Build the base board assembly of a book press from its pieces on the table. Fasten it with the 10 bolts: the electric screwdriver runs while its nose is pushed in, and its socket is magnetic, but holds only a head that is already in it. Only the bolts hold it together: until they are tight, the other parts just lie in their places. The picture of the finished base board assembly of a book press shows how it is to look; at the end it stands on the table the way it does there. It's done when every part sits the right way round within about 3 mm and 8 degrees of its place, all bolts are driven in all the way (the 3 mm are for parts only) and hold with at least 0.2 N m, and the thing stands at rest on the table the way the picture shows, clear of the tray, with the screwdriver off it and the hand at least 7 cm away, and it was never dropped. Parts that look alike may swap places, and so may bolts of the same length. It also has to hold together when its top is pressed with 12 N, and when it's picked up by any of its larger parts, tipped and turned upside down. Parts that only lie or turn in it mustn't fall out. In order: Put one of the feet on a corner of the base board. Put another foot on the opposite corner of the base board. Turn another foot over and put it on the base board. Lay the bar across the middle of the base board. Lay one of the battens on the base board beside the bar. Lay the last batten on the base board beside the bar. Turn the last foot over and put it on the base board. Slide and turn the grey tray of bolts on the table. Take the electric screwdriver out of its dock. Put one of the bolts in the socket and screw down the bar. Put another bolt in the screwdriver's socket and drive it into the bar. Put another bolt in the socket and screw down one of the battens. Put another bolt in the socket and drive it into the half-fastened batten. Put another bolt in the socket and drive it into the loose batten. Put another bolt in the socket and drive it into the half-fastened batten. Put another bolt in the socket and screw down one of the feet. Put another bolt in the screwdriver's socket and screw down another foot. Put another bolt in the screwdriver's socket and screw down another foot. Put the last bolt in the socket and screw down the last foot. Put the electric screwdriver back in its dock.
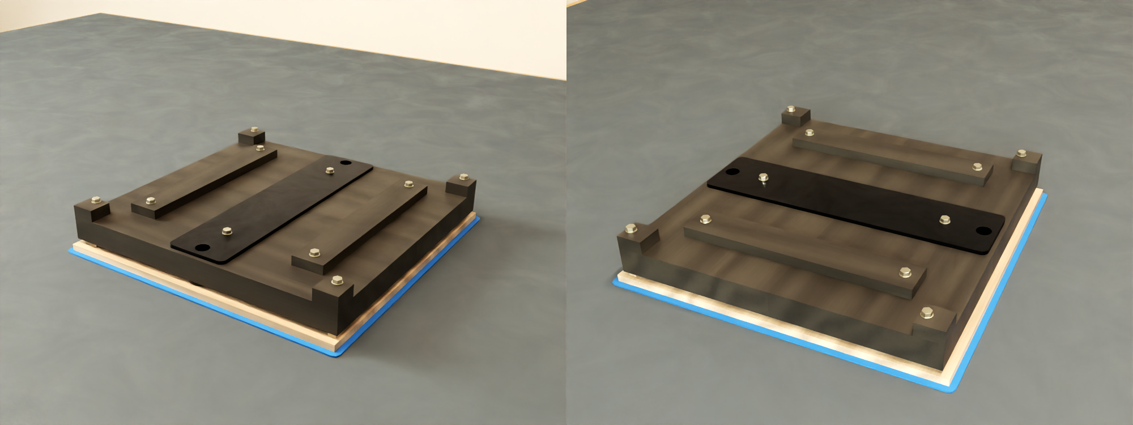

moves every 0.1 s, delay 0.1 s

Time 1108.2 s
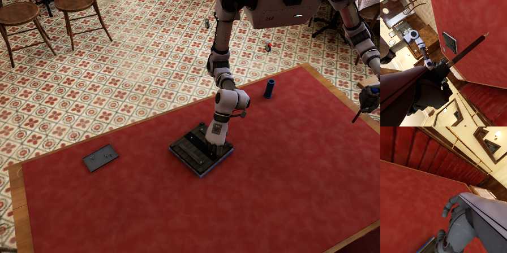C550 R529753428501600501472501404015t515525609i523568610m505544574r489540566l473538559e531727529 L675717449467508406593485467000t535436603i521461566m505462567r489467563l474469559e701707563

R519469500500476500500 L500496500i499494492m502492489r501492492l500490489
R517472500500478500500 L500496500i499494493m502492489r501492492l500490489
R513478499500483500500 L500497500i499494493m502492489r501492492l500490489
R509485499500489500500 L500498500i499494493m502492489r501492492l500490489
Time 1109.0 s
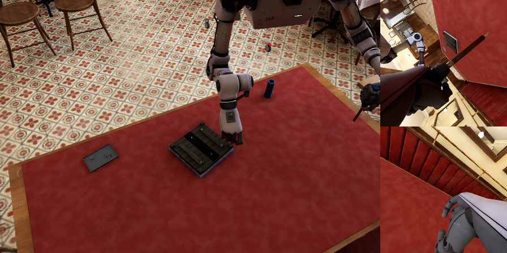C550 R540735428499600499519500402015t515525609i523568610m505544574r489540566l473538559e530726522 L675714449467508406593486467000t535436603i521461566m505462567r489467562l474469559e702706563

R500500500 Li499494493m502492489r501491493l500490489
Li499494492m502492489r501492492l500490489
Li499494492m502492489r501492492l500490489
Li499494492m502492489r501492492l500490489
Li499494493m502492489r501492492l500490489 B500495496
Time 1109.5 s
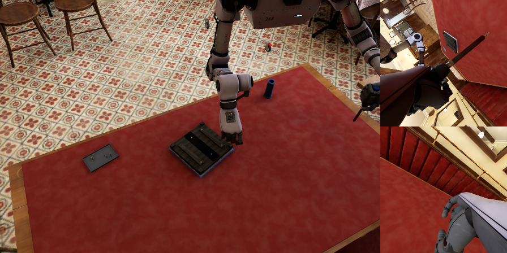C550 R540735428499600499519499402015t515525609i523568610m505544574r489540566l473538559e530726522 L676714449467508406593485467000t535436603i521461566m505462567r489467562l474469559e702706563

Li499494493m502492489r501492492l500490489 B498483488
Li499494493m502492489r501492492l500490489 B497468477
Li499494493m502492489r501492493l500490489 B495455467
Li499494493m502492488r501491493l500490489 B494446460
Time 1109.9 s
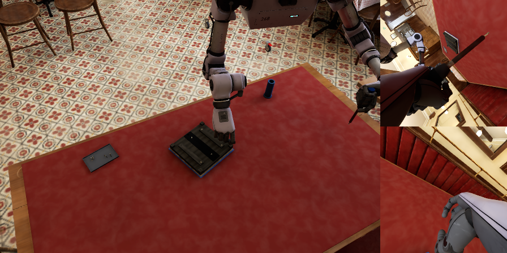C550 R530735429499600499516500401015t515525609i523568610m505544574r489540566l473538559e522726523 L666714446464508407592485463000t535436603i521461566m505462567r489467562l474469559e696706558

Li499494493m502492488r501491493l500490489 B493443457
Li499494492m502492488r501492492l500490489 B493442457
Li499494492m502492489r501492492l500490489 B494446460
Li499494493m502492489r501492492l500490489 B495454466
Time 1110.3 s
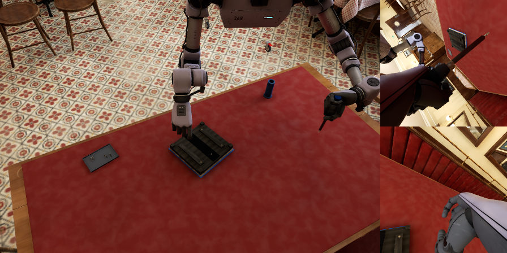C550 R490735437499600499503499400015t515525609i523568610m505544574r489540566l473538559e495726531 L627714436453508412586486452000t535436603i521461566m505462567r489467563l474469559e671706544

Li499494493m502492489r501492492l500490489 B496467475
Li499494493m502492489r501492492l500490489 B498481485
Li499494493m502492489r501492493l500490489 B500491493
Li499494493m502492489r501491493l500490489 B502489492
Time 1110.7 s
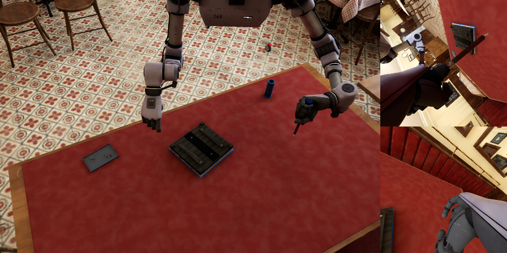C550 R465735445499600500495499400015t515525609i523568610m505544574r489540566l473538559e478726538 L601714432446508416582486445000t535436603i521461566m505462567r489467562l474469559e655706536

Li499494493m502492489r501491493l500490489 B504477482
Li499494493m502492489r501492492l500490489 B505462471
Li499494493m502492489r501492492l500490489 B506449462
Li499494492m502492489r501492492l500490489 B507443458
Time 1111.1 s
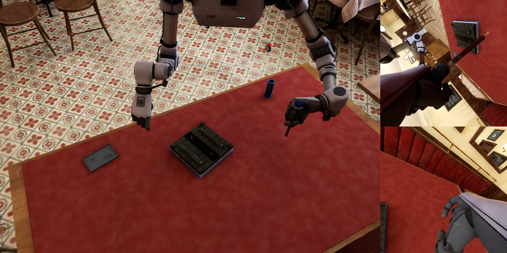C550 R451735448499600500490499401015t515525609i523568610m505544574r489540566l473538559e468726540 L587714429441508419579485441000t535436603i521461566m505462567r489467563l474469559e644706530

Li499494493m502492489r501492492l500490489 B507441456
Li499494493m502492489r501492492l500490489 B507444458
Li499494493m502492489r501492493l500490489 B507450462
Li499494493m502492489r501491493l500490489 B505461471
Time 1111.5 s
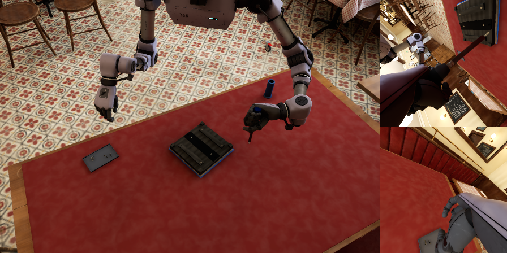C550 R418735458499600500478499402015t515525609i523568610m505544574r489540566l473538559e442726549 L550714423433508426572485432000t535436603i521461566m505462567r489467562l474469559e616706516

Li499494493m502492489r501491493l500490489 B503474480
Li499494492m502492489r501492492l500490489 B502489491
Li499494492m502492489r501492492l500490489
Li499494493m502492489r501492492l500490489
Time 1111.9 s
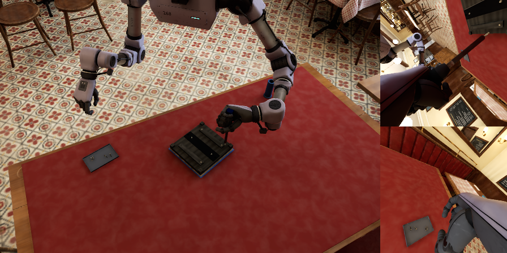C550 R394735467499600500471499404015t515525609i523568610m505544574r489540566l473538559e430726555 L524714423427508432567486427000t535436603i521461566m505462567r489467563l474469559e601706510

Li499494493m502492489r501492492l500490489
Li499494493m502492489r501492492l500490489
Li499494493m502492489r501492493l500490489
Li499494493m502492489r501491493l500490489
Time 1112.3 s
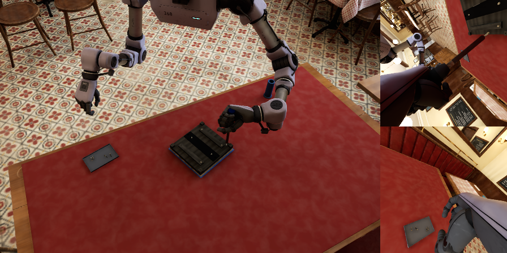C550 R396735467499600500471500404015t515525609i523568610m505544574r489540566l473538559e430726554 L525714422427508432567486427000t535436603i521461566m505462567r489467562l474469559e602706510

Li499494493m502492489r501491493l500490489
Li499494493m502492489r501492492l500490489
Li499494493m502492489r501492492l500490489
Li499494493m502492489r501492492l500490489
Li499494493m502492489r501492492l500490489
R500503500 L500503500i499494492m502492489r501492492l500490489
